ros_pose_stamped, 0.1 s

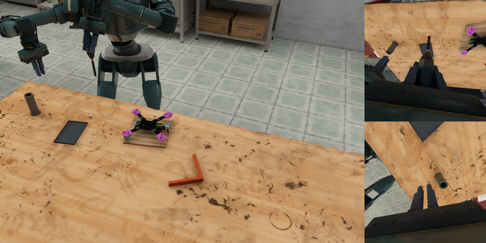R 400 -319 212, -1 1 -100, 81 -58 -1, 10. L 388 -87 316, 36 -26 -90, 58 82 0, 34. Base. Camera 1607 280 905, -77 2 -63, 3 100 0
right_pose: {position: {x: 0.4005, y: -0.3186, z: 0.2118}, orientation: {x: -0.890, y: -0.457, z: 0.001, w: 0.005}}
right_gripper: {position: 0.0104}
left_pose: {position: {x: 0.3881, y: -0.0871, z: 0.3164}, orientation: {x: 0.296, y: 0.928, z: -0.069, w: 0.217}}
left_gripper: {position: 0.0344}
base: {forward: 0.0000, left: 0.0000, turn_left: 0.000}

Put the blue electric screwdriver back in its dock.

right_pose: {position: {x: 0.4002, y: -0.3188, z: 0.2117}, orientation: {x: -0.890, y: -0.456, z: 0.000, w: 0.005}}
left_pose: {position: {x: 0.3876, y: -0.0871, z: 0.3175}, orientation: {x: 0.296, y: 0.928, z: -0.069, w: 0.217}}
left_gripper: {position: 0.0000}
base: {forward: -0.0191, left: -0.0286, turn_left: 0.000}
